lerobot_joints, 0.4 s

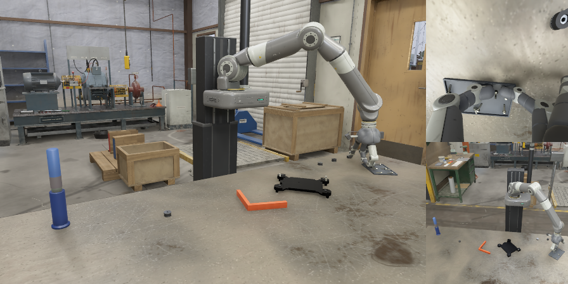R joints -28 65 21 82 -44 41 -91, 536 431 12, 5 5 -100, -82 57 -1, 8, tips 0 -17 158, 30 125 157, 0 14 160, -30 125 157. Torso joints 814. Base. Camera 1342 -880 426, -84 50 -22, 51 86 0
{"j1.pos": -27.9, "j2.pos": 64.7, "j3.pos": 21.2, "j4.pos": 82.0, "j5.pos": -44.0, "j6.pos": 41.1, "j7.pos": -91.4, "grip.pos": 5, "thumb_x.pos": 0.0, "thumb_y.pos": -16.7, "thumb_z.pos": 157.6, "index_x.pos": 30.3, "index_y.pos": 124.9, "index_z.pos": 156.6, "middle_x.pos": 0.0, "middle_y.pos": 14.4, "middle_z.pos": 159.9, "ring_x.pos": -30.3, "ring_y.pos": 124.6, "ring_z.pos": 156.9, "t1.pos": 813.6, "forward.pos": 0.0, "left.pos": 0.0, "turn_left.pos": 0.0}

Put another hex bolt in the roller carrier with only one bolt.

{"j1.pos": -28.0, "j2.pos": 65.4, "j3.pos": 21.2, "j4.pos": 80.9, "j5.pos": -44.0, "j6.pos": 41.6, "j7.pos": -91.8, "grip.pos": 5, "thumb_x.pos": 0.0, "thumb_y.pos": -17.2, "thumb_z.pos": 157.9, "index_x.pos": 30.3, "index_y.pos": 124.9, "index_z.pos": 156.6, "middle_x.pos": 0.0, "middle_y.pos": 14.6, "middle_z.pos": 159.7, "ring_x.pos": -30.3, "ring_y.pos": 124.3, "ring_z.pos": 156.7, "t1.pos": 813.6, "forward.pos": 0.0, "left.pos": 0.0, "turn_left.pos": 0.0}
